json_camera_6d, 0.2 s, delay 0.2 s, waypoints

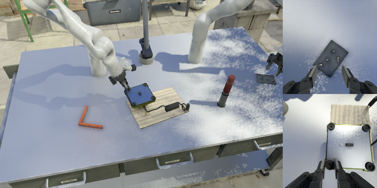R -81 -41 1296, 30 52 80, 44 67 -60, 22. L 814 -147 1472, -20 73 66, -44 -67 60, 60. Camera 1064, 0 -67 -74
{"right": {"position": [-0.081, -0.041, 1.296], "rotation": [0.846, -0.532, 0.024, 0.438, 0.669, -0.600], "gripper": 0.022}, "left": {"position": [0.814, -0.147, 1.472], "rotation": [-0.877, 0.168, -0.451, -0.438, -0.667, 0.603], "gripper": 0.060}}

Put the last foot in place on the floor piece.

{"right": {"position": [-0.081, -0.041, 1.295], "rotation": [0.849, -0.529, 0.012, 0.427, 0.672, -0.605], "gripper": 0.016}, "left": {"position": [0.814, -0.147, 1.474], "rotation": [-0.878, 0.173, -0.446, -0.438, -0.665, 0.605], "gripper": 0.060}}
